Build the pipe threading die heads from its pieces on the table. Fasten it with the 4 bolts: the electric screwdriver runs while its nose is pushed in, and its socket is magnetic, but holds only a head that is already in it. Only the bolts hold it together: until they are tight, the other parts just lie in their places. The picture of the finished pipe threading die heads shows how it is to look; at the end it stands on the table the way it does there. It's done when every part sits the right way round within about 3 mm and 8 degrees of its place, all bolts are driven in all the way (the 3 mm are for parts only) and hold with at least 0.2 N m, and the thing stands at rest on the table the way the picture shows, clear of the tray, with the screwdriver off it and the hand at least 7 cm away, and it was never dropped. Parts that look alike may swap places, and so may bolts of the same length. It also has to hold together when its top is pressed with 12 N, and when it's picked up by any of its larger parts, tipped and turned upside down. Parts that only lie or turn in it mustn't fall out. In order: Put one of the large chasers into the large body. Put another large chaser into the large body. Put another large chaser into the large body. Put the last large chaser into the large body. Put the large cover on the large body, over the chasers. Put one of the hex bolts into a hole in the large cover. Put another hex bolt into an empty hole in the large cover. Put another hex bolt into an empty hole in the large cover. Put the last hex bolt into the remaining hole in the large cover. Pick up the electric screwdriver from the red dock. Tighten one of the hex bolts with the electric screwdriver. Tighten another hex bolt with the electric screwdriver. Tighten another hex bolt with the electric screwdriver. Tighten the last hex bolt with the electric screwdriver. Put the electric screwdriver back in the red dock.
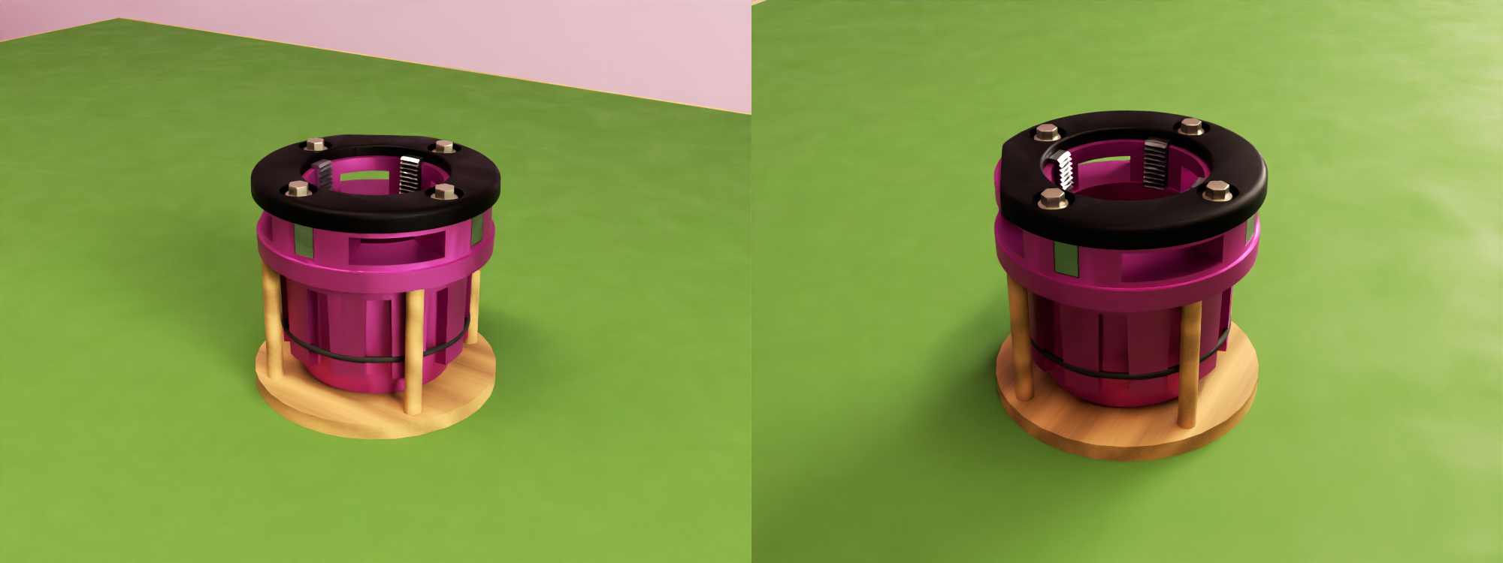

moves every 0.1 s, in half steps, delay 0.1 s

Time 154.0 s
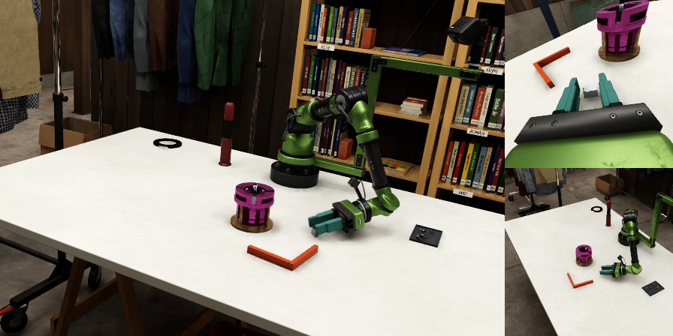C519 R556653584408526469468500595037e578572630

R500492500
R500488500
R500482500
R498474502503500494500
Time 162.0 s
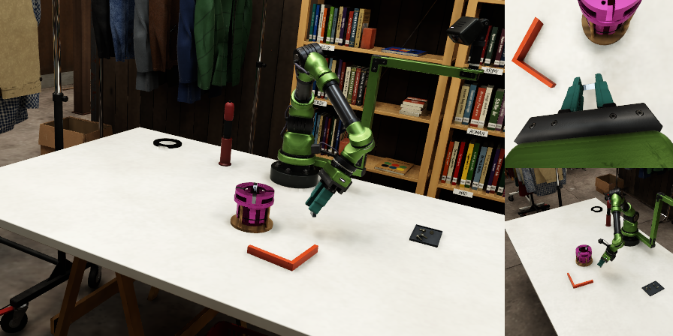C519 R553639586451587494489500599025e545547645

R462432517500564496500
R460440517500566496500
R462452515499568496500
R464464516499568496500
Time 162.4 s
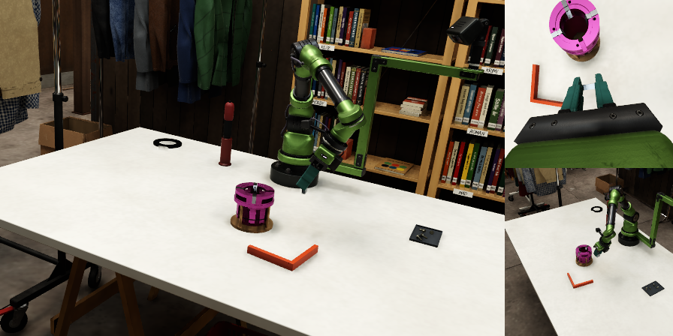C519 R545624590457589516535500594025e543544648

R464472516499568496500
R464482514496568498500
R464490514496568498500
R466502514496566498500
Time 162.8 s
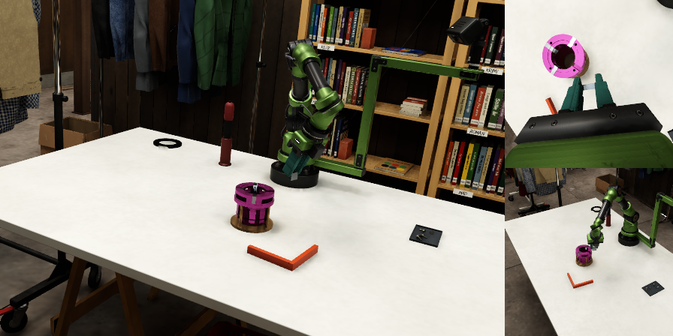C519 R536618593475591534581500559025e538545648

R466512512496564498500
R469520508496558500500
R475526507496550500500
R481528506498538500500
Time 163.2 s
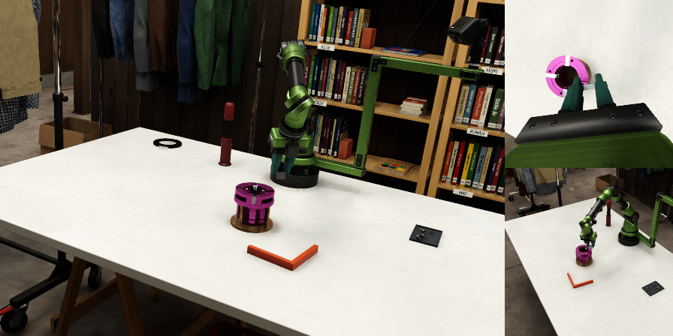C519 R530620596492592538598500521025e534546648

R485528504498528500500
R490524503498518500500
R494518501498508500500
R496510500e490504499
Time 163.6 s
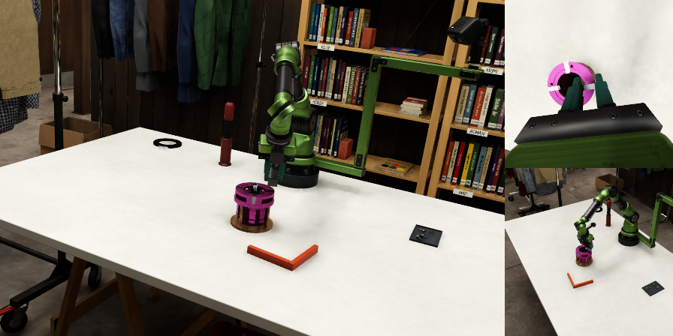C519 R526626597501593538600500498025e531547648

R498506500
hold
hold
hold
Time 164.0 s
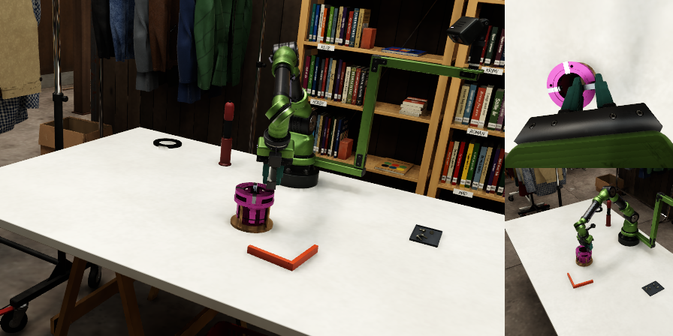C519 R526628597502593537600500497025e529547648

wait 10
R500502500
R500504500
R500506500
hold
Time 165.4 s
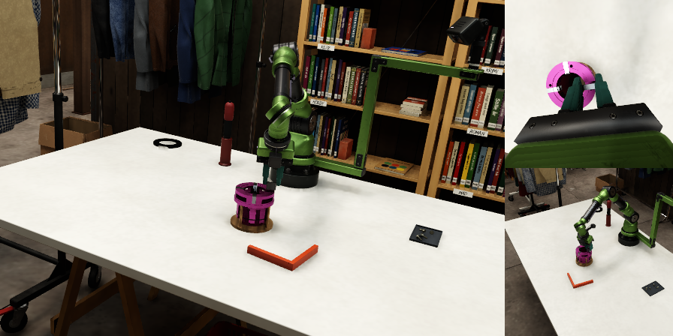C519 R526628597501593537600500497025e529548648

R502504502502502500500
R502504502
R500504502500500500500
R500502504
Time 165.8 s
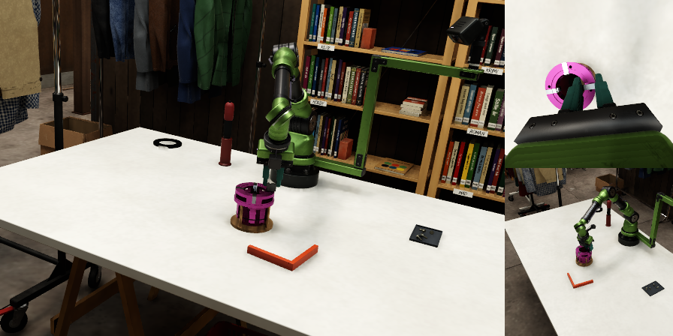C519 R526629597502592538600500496025e529548648

R500502504
R500502502504500500500
R500504500506500501500
R502504500508500499500
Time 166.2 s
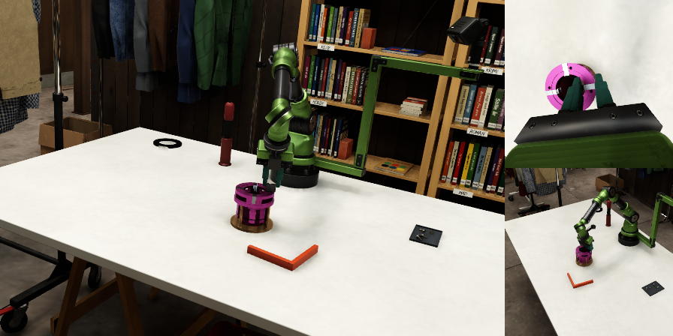C519 R526630597501592539600500497025e529548648

R500506500510500499500
R500510498512500499500
R500512498512500499500
R500516498510500499500
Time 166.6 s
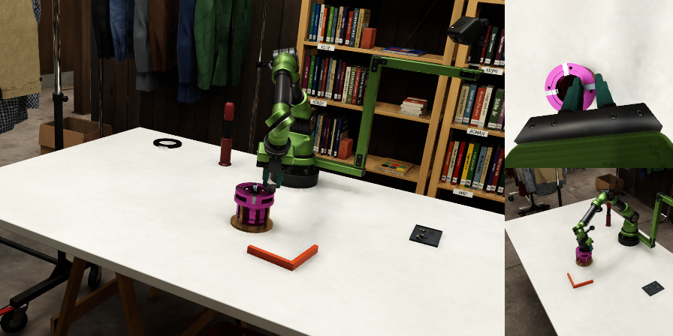C519 R526630597501589546600501496025e529551644

R498514500508500499500
R498510500
R500508500
R500508500
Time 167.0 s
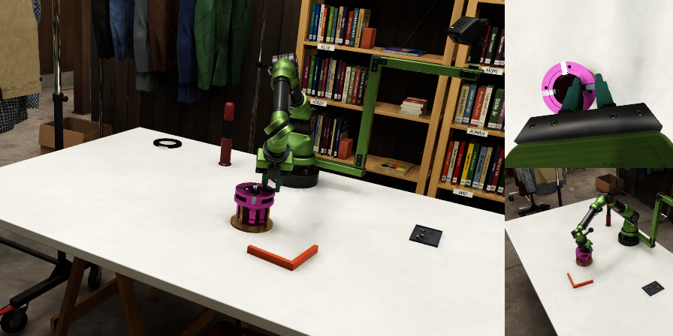C519 R526633597502586550600500497025e529555640

R498506502
R498506502
hold
hold
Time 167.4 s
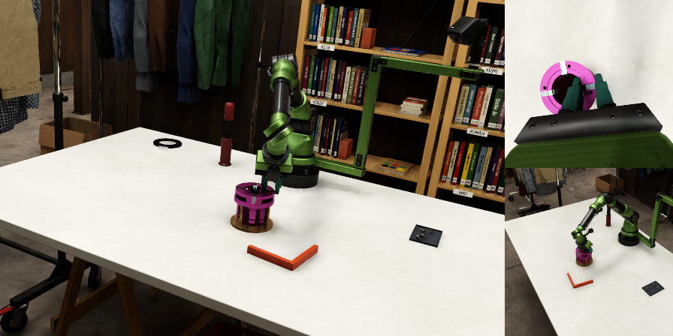C519 R525634597502587550600500497025e529555640

hold
hold
hold
R500502500500500500514
R500502500500500500506
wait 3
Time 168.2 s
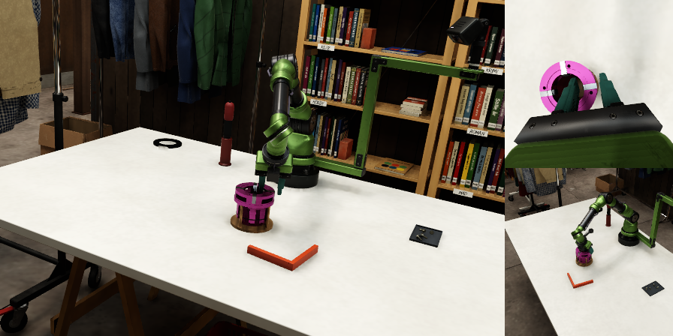C519 R525634597502587550600500497039e529555640

hold
hold
R498498498
R495498493
R493498493
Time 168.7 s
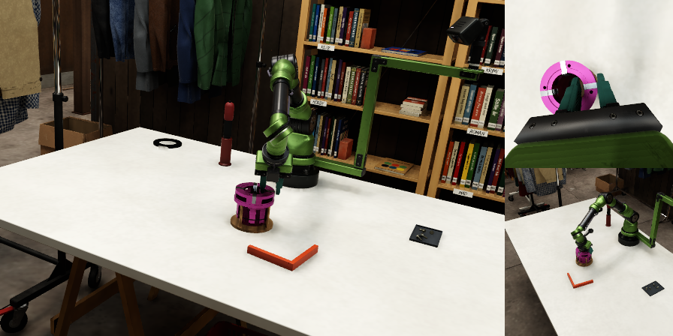C519 R525634596502587550600500497031e529555640

hold
R498500502
hold
R500500500
R504498500
R506492501
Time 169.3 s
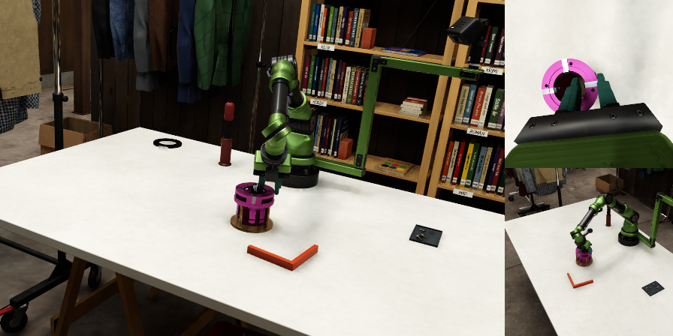C519 R524634596502587550600500497031e529556639

R506484499
R502484498
hold
hold
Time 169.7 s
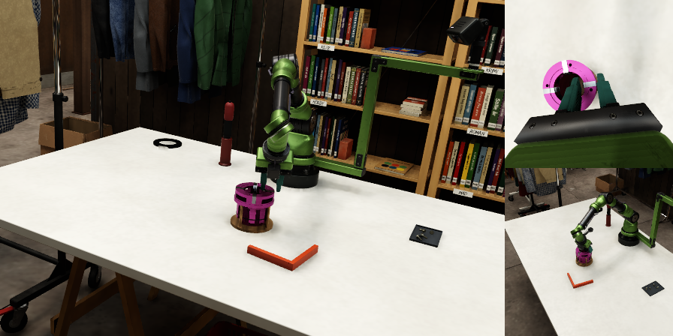C519 R525631596502587550600500497031e529555640

hold
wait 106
R500498500
R500494500
R500490502500502500500
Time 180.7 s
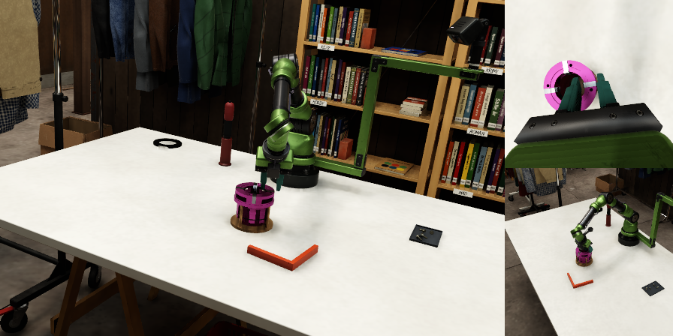C519 R525631596502586550600500497031e529555640

R499484506500504500513
R494480515498508500500
R487476527498514500500
R481474542496522500500
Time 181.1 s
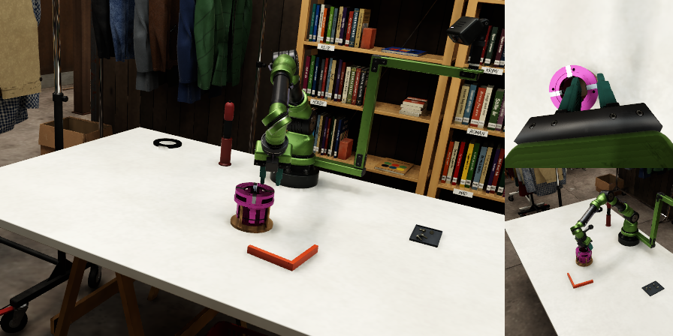C519 R524627599505587549600500490035e529551644

R475472557496530501500
R469474571494538501500
R464476582494542501500
R459478588494546503500
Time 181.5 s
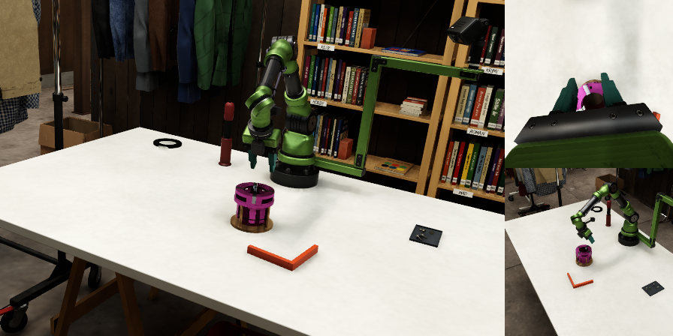C519 R518622612515589543595500468044e528543655

R457482589494548503500
R457486589494548503500
R459486590495546505500
R459488590495546505500
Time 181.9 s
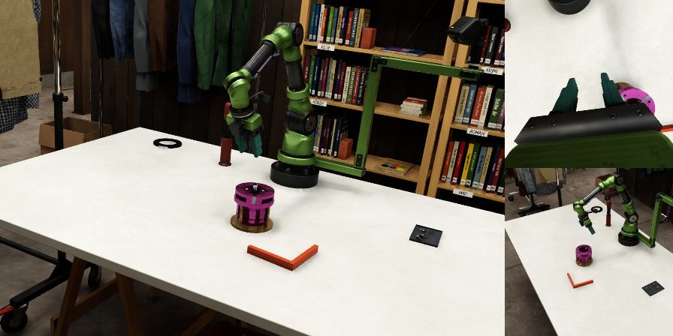C519 R508617634527592529574500433044e533533676

R458492592495548505500
R456496593497548508500
R452498593497548508500
R450500595497548508500
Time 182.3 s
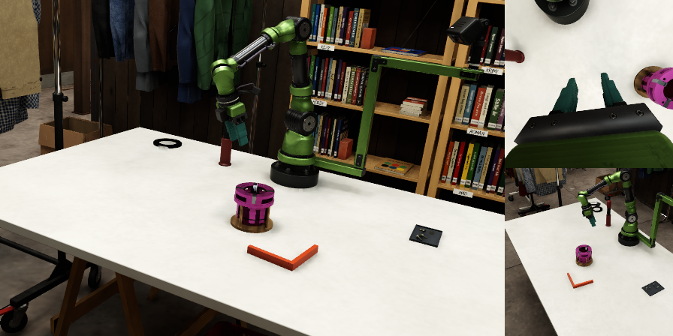C519 R500616652530594517549500413044e538530684

R450502597497546508500
R450504593499546508500
R452506591501548508500
R450508591501548508500
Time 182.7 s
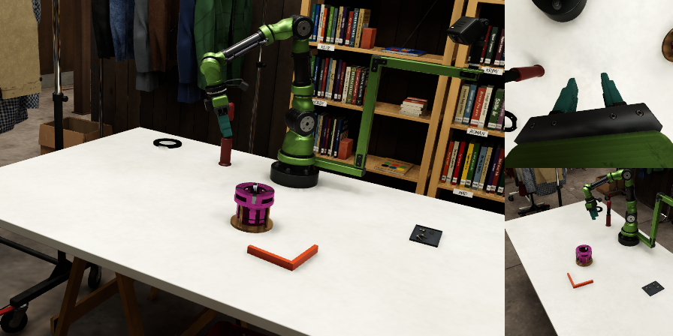C519 R489617672528596504515499401044e540529690

R450510593501546508500
R450514595501546508500
R450516595503548508500
R450518593503548508500
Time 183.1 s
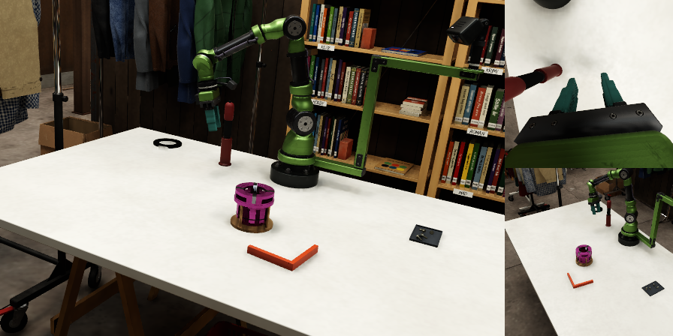C519 R478620693522597495479499402044e536530692

R452522593503546508500
R450526593505546509500e444518497
R448528592505546509500e435524490
R448528590505546507500e429530489
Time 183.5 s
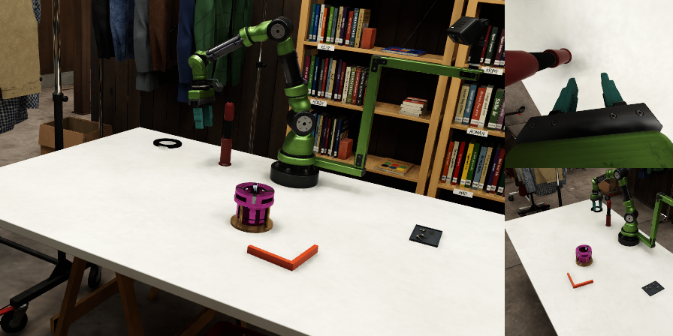C519 R467625713514599491446500416044e526533693

R450528591507546507500e426536495
R451532589507544507500e422546494
R451536589507544507500e418556498
R453540589507544505500e417566504
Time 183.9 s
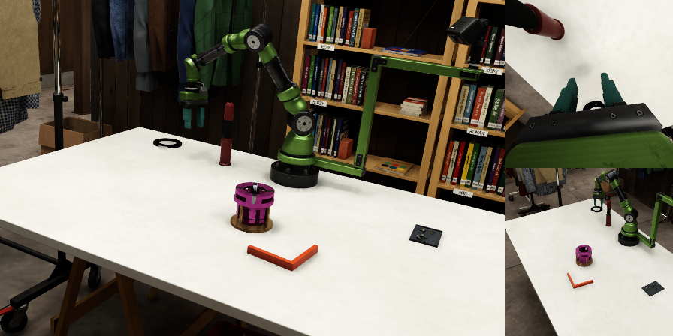C519 R456631733507599491421500439044e509541692

R455542589507546505500e416576508
R455544587507544505500e418588512
R453544583508542503500e423598517
R459542573508538503500e437596522
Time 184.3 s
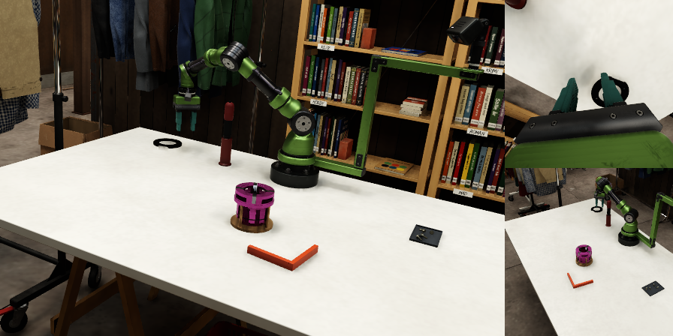C519 R447640753502600495405500469044e491558694

R468540563506532503500e453588522
R476536547504524502500e465574520
R482530534504516502500e476560515
R488522519502510502500
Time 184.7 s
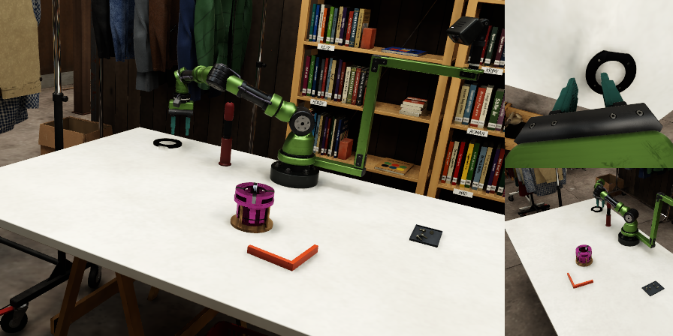C519 R440649766500600499400500492044e478580700

R495516507e492526501
R498510502
hold
hold
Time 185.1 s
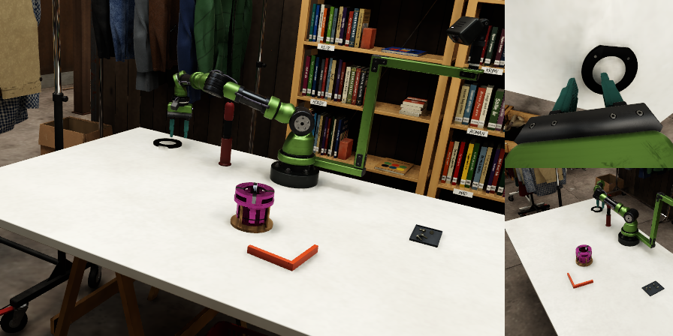C519 R439651768500600499400500494044e477583701

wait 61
R502506500
R502514502
R502522502
R502526502
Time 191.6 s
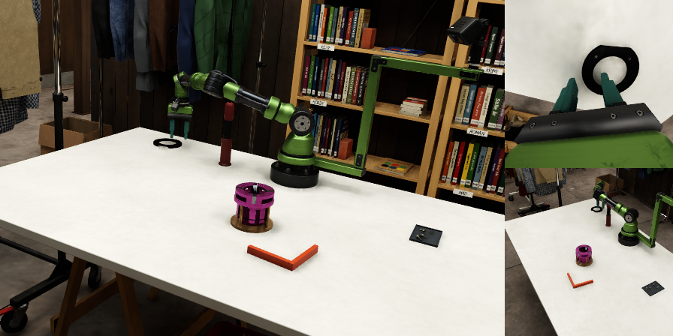C519 R440653768500600499400500493044e477584701

R502526502
R500522502
R500514502
R500506500
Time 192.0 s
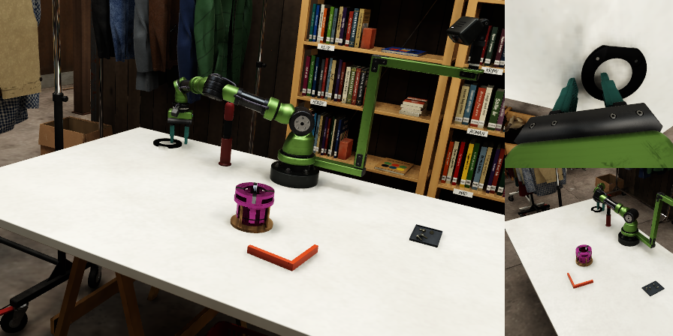C519 R440658768500600499400500494044e476586701

R500502500
hold
R500500500500500500460
R500500500500500500460
R500500500500500500460
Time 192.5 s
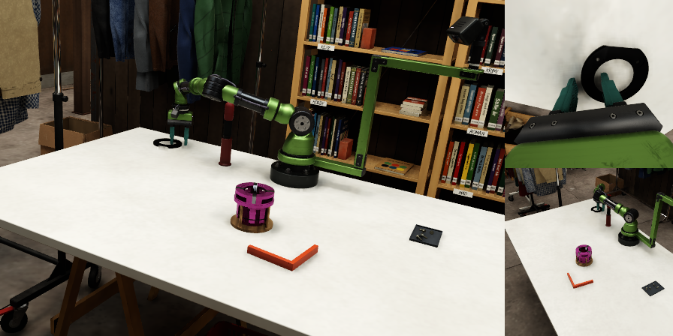C519 R440659768500600499400500494044e476587701

hold
R500500500500500500471
hold
hold
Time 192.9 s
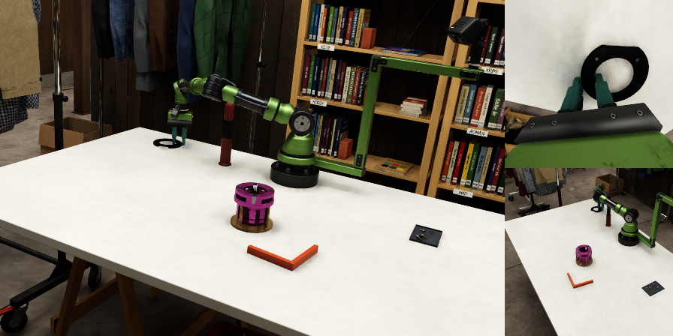C519 R440659768500600499400500494026e476587701

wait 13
R500496500
R502492500
R502484502
R500478500
R499472494500498500500
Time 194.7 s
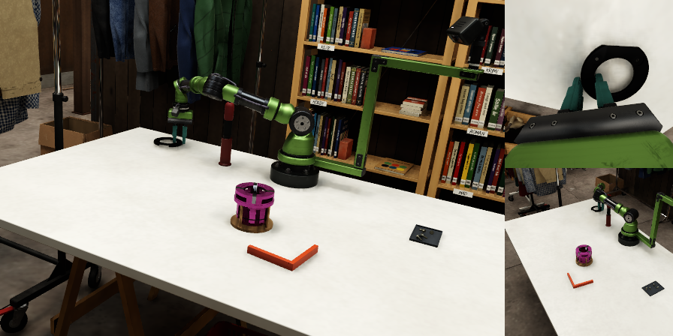C519 R440657768500600499400500494026e477586701

R500468484500494500500
R498464469500490500500e504480468
R498464453500484500500
R498466435500478500500
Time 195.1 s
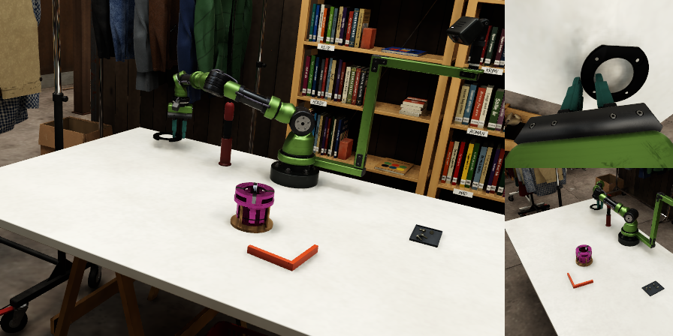C519 R440650763500600500401500488026e478582698

R499468423500472500500
R503472410498468500500
R504474400498466500500
R507472396498466500500e538462424
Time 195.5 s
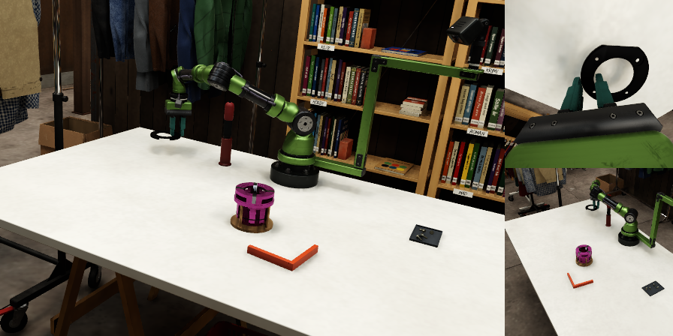C519 R440644745500600499406500466026e482573684

R507470394498466500500
R511472395498464498500
R515476397498464498500
R521478398498464500500
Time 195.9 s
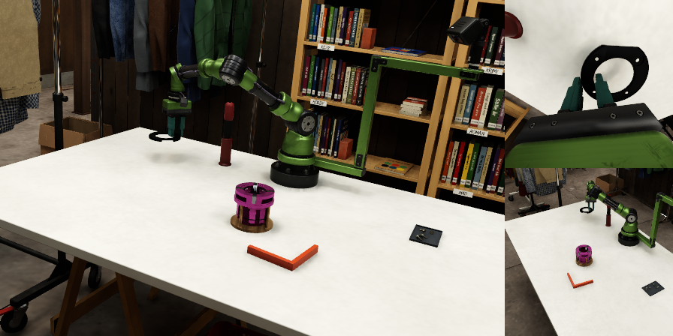C519 R443637720501600499420500440026e494563665

R523478396498464500500e562470441
R525480394500466500500
R527482393498466498500
R531482395498464498500
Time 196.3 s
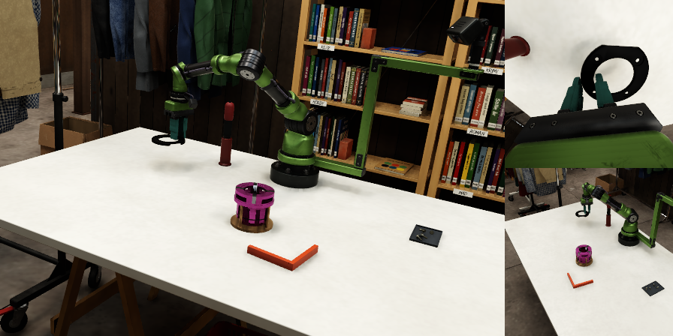C519 R448633700501600499436500423026e505558655

R531482397498464498500
R535482400498464500500
R537484398498464500500e568484474
R539486400498464498500
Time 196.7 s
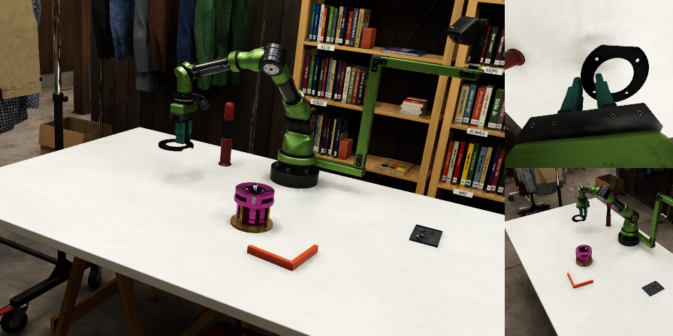C519 R455630677502600499460500408026e520552648

R542486402500464498500
R548486405500464498500
R552488406498462498500
R554488408498462498500e559488499
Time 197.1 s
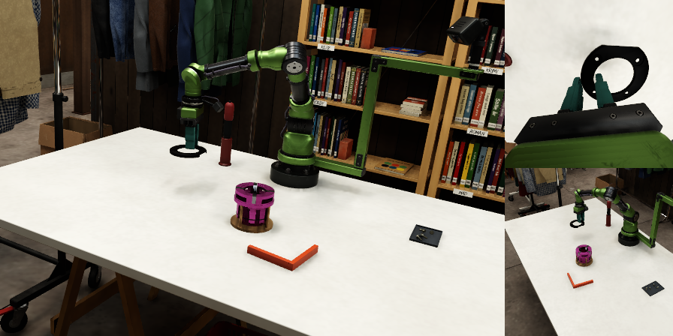C519 R465627656504600500487501401026e535549645

R554490410498462500500
R557492412498462500500
R561494413500462498500
R561496415500462498500e544500499
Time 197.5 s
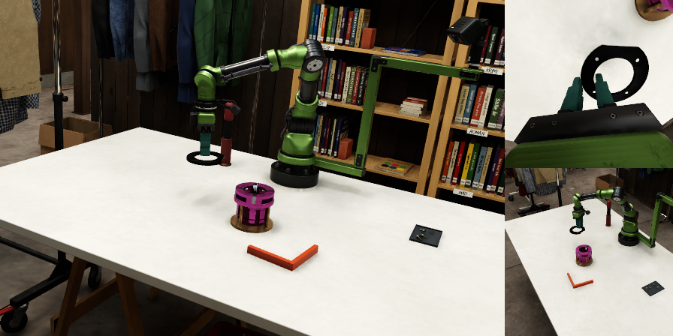C519 R477625636504600501516500401026e548546645

R563498415498460498500
R567500416498460498500
R569502418500460498500
R565504428500462498500
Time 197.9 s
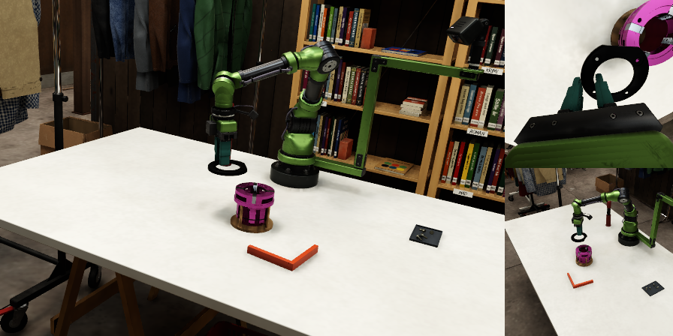C519 R492625618505600503545500411026e557546645

R560508437500466498500e527508495
R549512450498474500500
R537516462498480500500
R525516477498486498500
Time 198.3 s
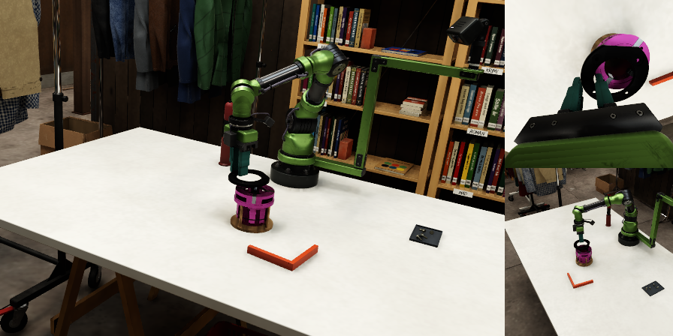C519 R504627605504600504564500423026e563547645

R513514490500492498500
R506510497
R502506500
R500504500
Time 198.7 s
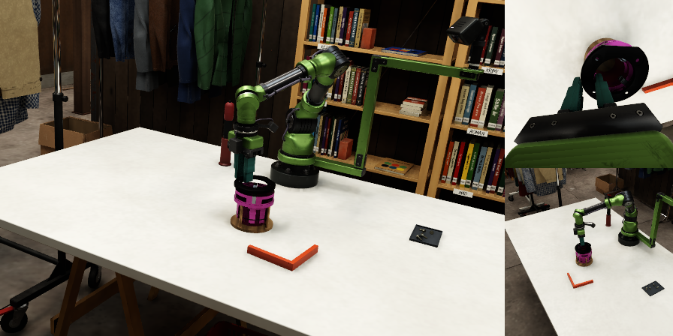C519 R507630603505600504568500427026e564549643

hold
hold
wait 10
R502500500
R502502500498502500500
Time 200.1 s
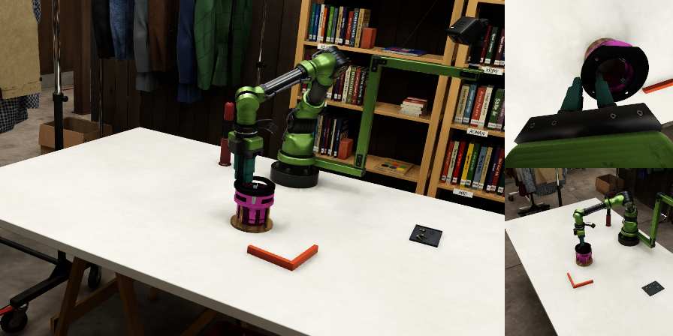C519 R506631603505600504568500427026e564549643

R502506500498504500500
R500508500500504500500
R500508500
R502506500
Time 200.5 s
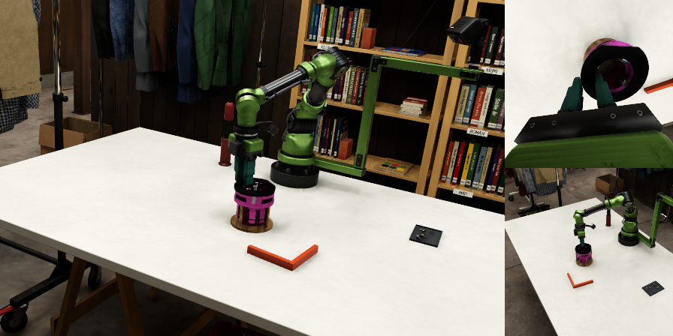C519 R507632603505600504566500425026e564549643

hold
R504500500
R504502502498500500500
R502502502498500502500
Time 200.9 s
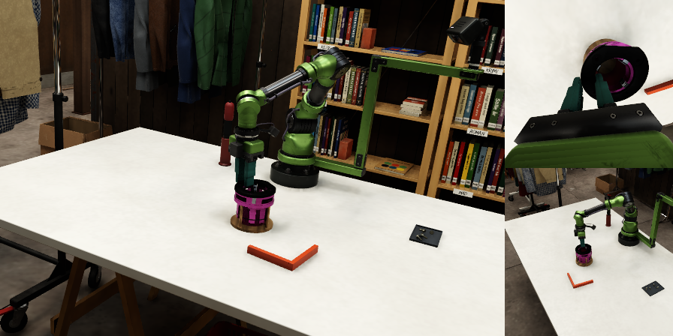C519 R507633603504600504566500425026e565549643

R502502502498500502500
R502504500498500504500
R500504500498500504500
R500502500498498502500
